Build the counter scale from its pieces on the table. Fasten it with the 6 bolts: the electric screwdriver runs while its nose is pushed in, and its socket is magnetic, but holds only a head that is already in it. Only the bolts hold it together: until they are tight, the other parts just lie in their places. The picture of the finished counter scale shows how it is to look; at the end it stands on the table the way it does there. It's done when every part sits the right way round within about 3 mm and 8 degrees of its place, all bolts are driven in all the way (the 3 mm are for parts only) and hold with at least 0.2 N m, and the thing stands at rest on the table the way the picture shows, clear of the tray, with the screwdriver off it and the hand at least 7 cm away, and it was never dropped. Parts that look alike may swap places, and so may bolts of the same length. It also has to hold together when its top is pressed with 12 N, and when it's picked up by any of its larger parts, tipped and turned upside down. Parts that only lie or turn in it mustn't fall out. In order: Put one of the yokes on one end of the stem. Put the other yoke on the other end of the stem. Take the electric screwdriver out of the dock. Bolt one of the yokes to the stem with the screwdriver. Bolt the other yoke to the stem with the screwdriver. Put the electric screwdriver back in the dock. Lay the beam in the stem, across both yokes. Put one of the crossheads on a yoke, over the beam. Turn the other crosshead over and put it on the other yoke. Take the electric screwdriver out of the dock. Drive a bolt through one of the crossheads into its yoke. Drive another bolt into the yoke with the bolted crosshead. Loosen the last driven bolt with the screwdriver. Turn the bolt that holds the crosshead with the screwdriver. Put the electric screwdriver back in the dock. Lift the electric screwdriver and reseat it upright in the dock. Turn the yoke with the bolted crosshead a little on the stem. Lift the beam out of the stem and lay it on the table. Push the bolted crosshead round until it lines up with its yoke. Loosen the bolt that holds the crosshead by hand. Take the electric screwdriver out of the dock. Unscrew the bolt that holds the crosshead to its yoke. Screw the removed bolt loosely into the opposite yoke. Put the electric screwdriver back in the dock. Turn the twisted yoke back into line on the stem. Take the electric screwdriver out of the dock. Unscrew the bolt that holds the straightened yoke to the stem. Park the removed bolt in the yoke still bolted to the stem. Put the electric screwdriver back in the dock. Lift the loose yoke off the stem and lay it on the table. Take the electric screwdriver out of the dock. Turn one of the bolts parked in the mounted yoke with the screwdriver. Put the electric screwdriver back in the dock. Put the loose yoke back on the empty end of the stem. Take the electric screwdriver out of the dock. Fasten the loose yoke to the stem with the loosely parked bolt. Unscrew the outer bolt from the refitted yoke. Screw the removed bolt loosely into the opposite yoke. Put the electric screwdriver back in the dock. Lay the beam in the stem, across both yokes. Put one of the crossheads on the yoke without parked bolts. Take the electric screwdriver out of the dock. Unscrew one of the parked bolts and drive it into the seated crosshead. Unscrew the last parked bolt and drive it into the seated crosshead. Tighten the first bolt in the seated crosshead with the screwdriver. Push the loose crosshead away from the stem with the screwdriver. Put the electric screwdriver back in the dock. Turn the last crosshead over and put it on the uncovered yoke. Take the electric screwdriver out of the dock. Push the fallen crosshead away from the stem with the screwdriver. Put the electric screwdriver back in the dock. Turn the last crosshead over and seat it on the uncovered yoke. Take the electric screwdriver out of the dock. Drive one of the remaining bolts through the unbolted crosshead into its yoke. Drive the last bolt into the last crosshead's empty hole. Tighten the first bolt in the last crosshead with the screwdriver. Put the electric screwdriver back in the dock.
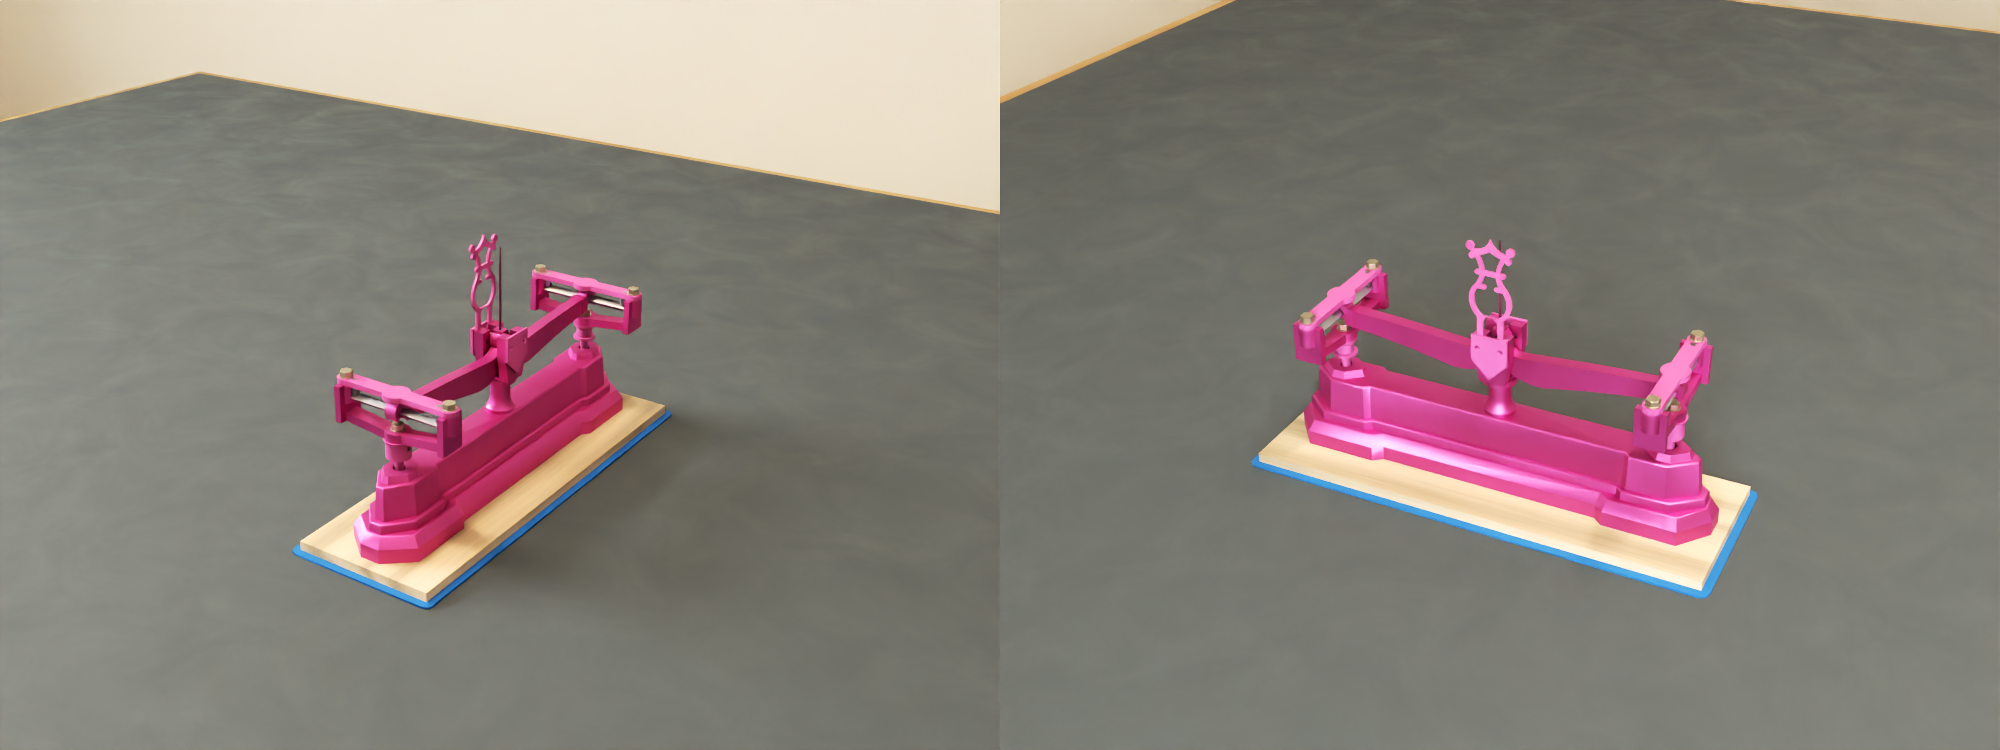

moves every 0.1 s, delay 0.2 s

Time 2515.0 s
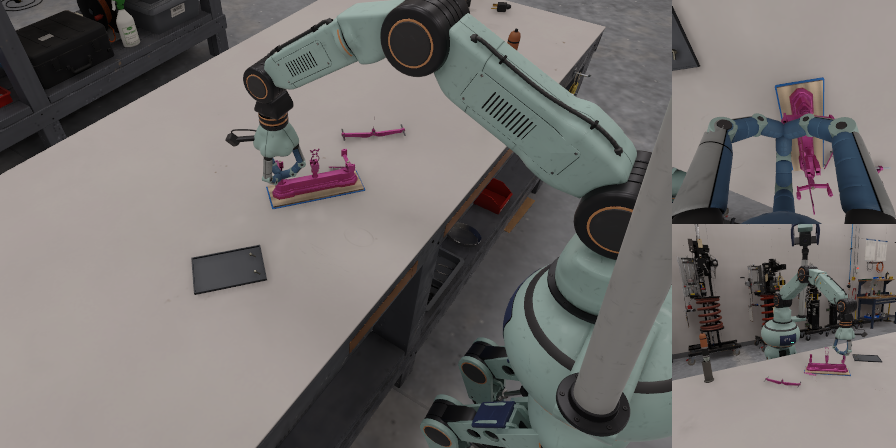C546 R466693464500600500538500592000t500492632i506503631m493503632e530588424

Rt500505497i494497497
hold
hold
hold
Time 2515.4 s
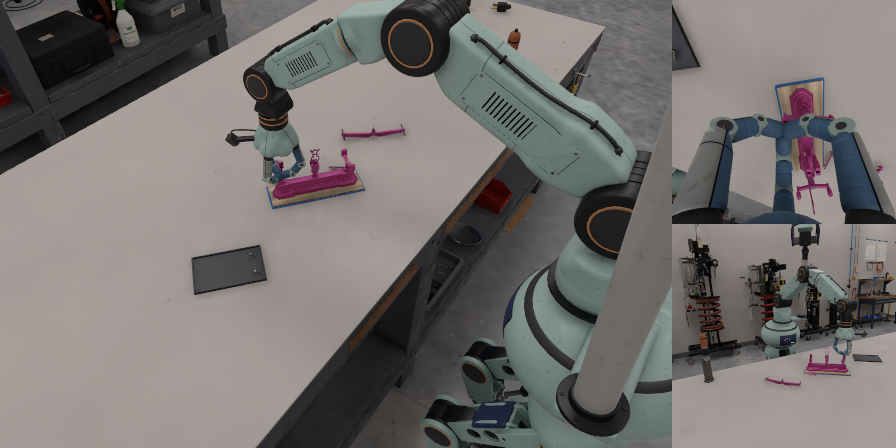C546 R466693464500600500538500592000t500492632i506503631m493503632e530588424

hold
hold
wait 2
R499502500500492500500
R500502500500482500500
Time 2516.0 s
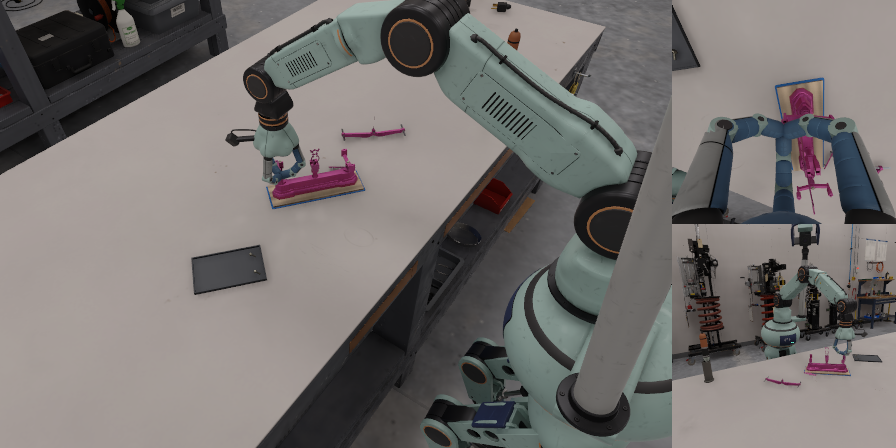C546 R466693464500600500538500592000t500492632i506503631m493503632e530588424

R500502500500471500500
R500502500500460499500
R500502500500455499500
R500502500500454500500
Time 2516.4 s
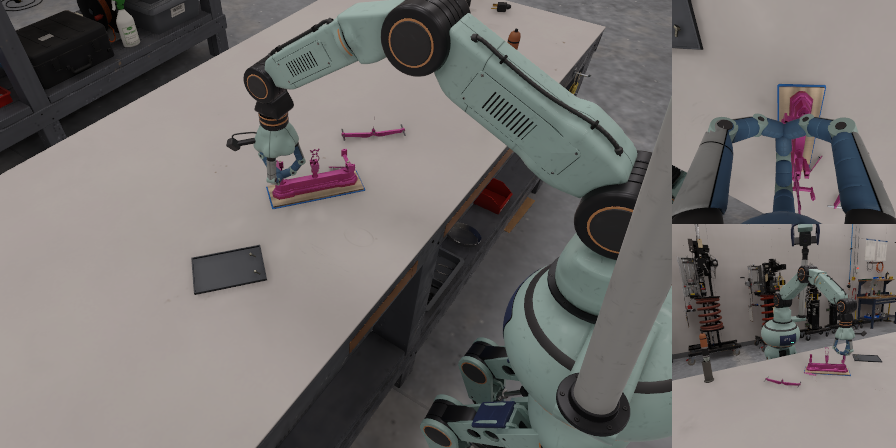C546 R466693465499600500506500600000t500492632i506503631m493503631e530588424

R500502500500454500500
R500503500500453500500
R499503499500453500500
R500503499500453499500
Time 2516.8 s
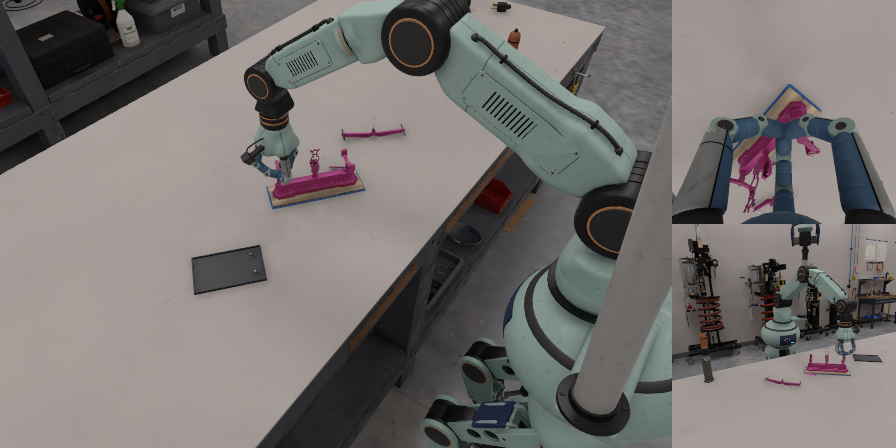C546 R466693465499600500441499581000t500492632i505503631m493503632e530588424

R500503499500454499500
R500503499500454499500
R500503499500454500500
R500503499500454500500
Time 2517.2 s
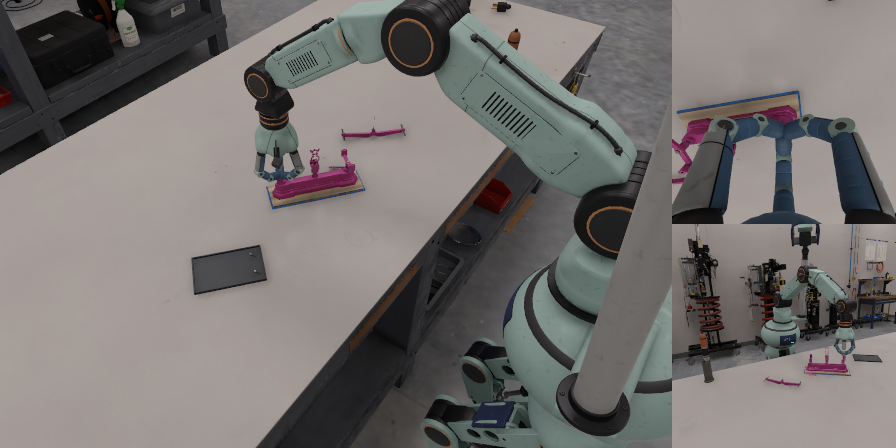C546 R465693465499600500403499523000t500492632i505503631m493503632e530588424

R501502499500454499500
R501503499500455499500
R501503499500462500500
R501503499500471500500
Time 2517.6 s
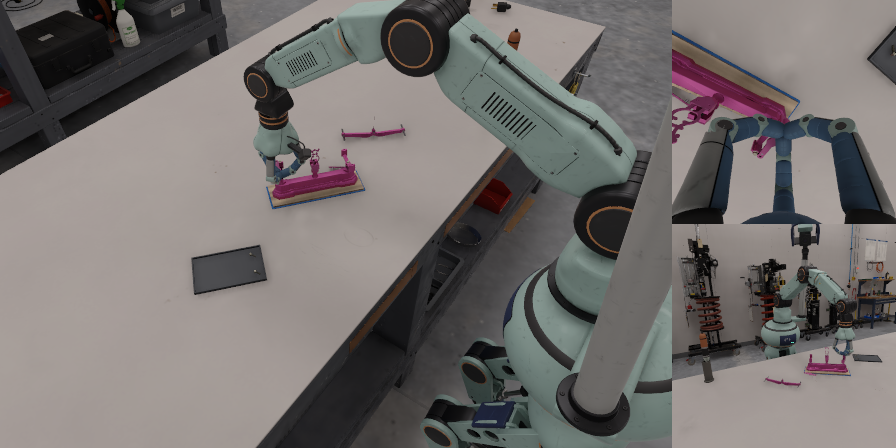C546 R465693465500600500407499463000t500492632i505503631m493504632e530589424

R501503499500483500500
hold
hold
hold
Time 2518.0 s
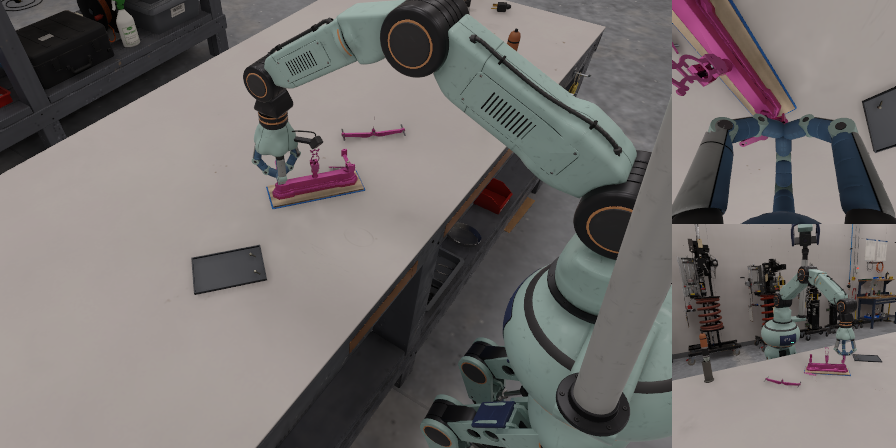C546 R465693465499600499432499427000t500492632i505504631m493504632e530589424

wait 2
Rm507496495
Rm507497496
Rt500502499i497498499m503498498
R501502499t500499500i500500501m500500501
Rt500497500i502501500m498501500
Rt500494500i506503501m495503500
Rt500495500i507504501
